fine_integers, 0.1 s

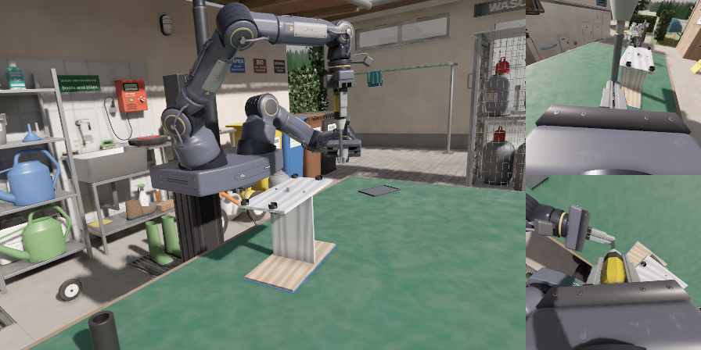R 467 70 369, 0 0 -100, 72 -70 0, 33. L 463 80 224, 34 -92 -19, -94 -35 0, 2. Base. Camera 929 -908 436, -61 76 -23, 79 61 -7
46686,6973,36915,28915,12213,11,3283,46322,7964,22351,16244,-11329,13459,183,0,0,0

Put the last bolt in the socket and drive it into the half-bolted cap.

46618,7031,36946,27486,15172,-141,0,46306,7955,22306,16253,-11319,13452,0,-3,4,0
